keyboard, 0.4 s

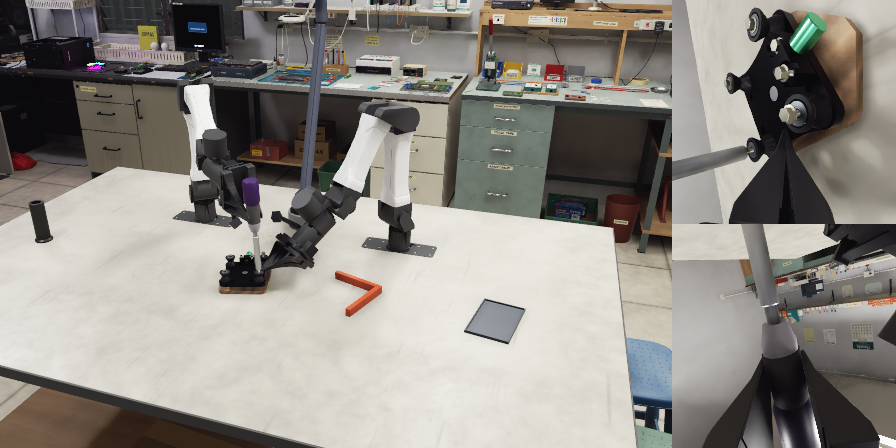R -193 582 1323, 60 14 -78, 79 -2 61, 31. L -178 736 1365, -67 60 -43, 50 80 32, 0. Camera 777, 0 41 91, 100 1 0

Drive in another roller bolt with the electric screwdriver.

R> a6 f1 s3 i1 e1 l2 x10
